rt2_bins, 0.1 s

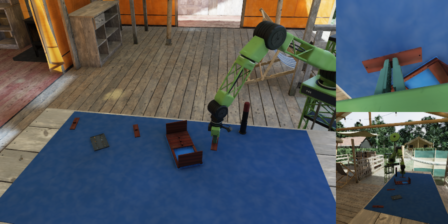R 922 -198 55, 0 1 -100, 77 63 0, 7. Base. Camera 1841 624 1097, -48 -68 -56, -80 59 -3

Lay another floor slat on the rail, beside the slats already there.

0 139 121 130 128 127 109 255 128 128 128
